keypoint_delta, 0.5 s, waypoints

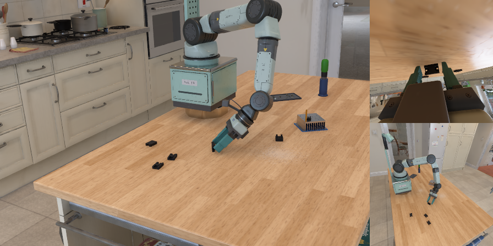R 93 621 1476, -71 71 0, 0 0 -100, 52. Camera 642, -1 34 94, 100 4 0

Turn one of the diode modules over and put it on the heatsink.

R500500500500500475500500525
